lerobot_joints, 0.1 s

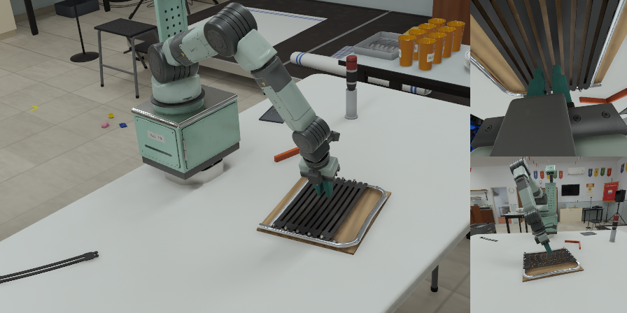R joints 17 58 23 100 1 29 72, 473 46 67, -7 34 -94, -97 -24 -1, 15. Camera 1361 -1194 1006, -62 63 -47, 74 67 -8
{"j1.pos": 17.1, "j2.pos": 58.4, "j3.pos": 23.1, "j4.pos": 100.3, "j5.pos": 0.8, "j6.pos": 29.1, "j7.pos": 72.1, "grip.pos": 16}

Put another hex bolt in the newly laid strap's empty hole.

{"j1.pos": 7.8, "j2.pos": 54.4, "j3.pos": 19.2, "j4.pos": 107.2, "j5.pos": 1.3, "j6.pos": 22.3, "j7.pos": 78.4, "grip.pos": 16}
